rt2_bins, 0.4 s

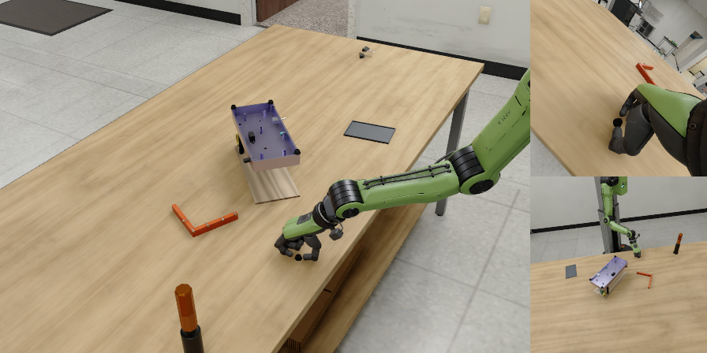R 516 -358 -4, 0 0 -100, 85 -52 0, 13, tips 17 27 107, 17 67 108, 6 44 74, -10 41 66. Base. Camera 782 578 937, -16 -80 -58, -97 23 -4

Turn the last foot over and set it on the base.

0 128 128 128 128 128 128 243 129 132 128 129 122 128 128 128 128 128 128 128 128 128 128
